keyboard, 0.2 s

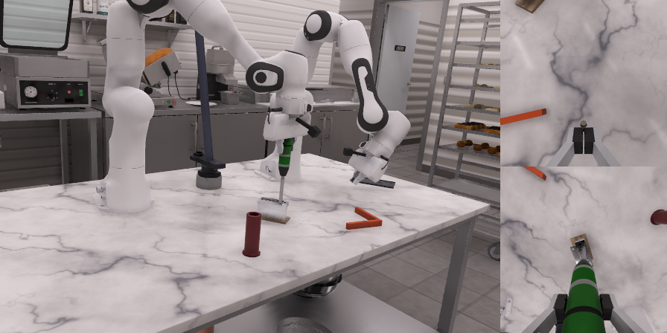R 126 258 1275, -1 100 0, -63 0 -78, 35. L 407 404 1487, -54 84 -9, -17 -1 99, 2. Camera 1257, 2 25 97, 100 -6 0

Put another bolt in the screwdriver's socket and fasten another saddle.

R> d1 f1 w1 x35 L> a38 r5 s27 k1 j5 x1
